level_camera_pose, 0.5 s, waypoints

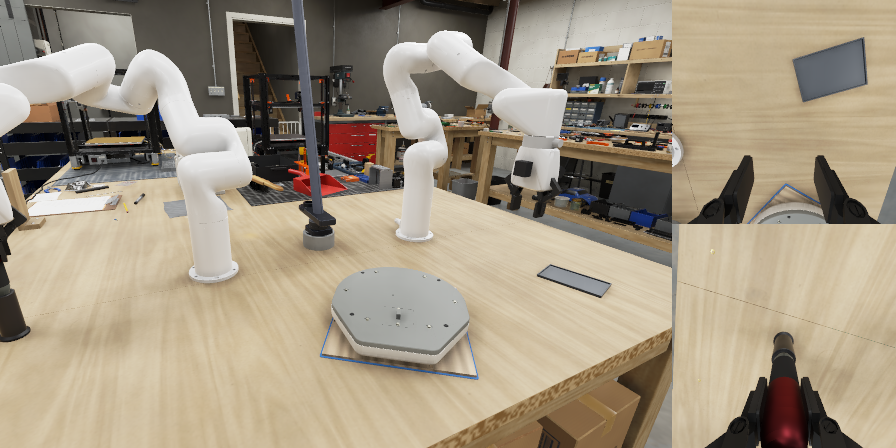R -625 276 594, -1 100 2, 74 -1 68, 33. L 499 265 893, 1 100 0, 44 0 -90, 60. Camera 456, 1 34 94, 100 -2 0
R344569398499600502574499568033 L625566473501600500544500410060

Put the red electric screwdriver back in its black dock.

R344569398499600502574499568056
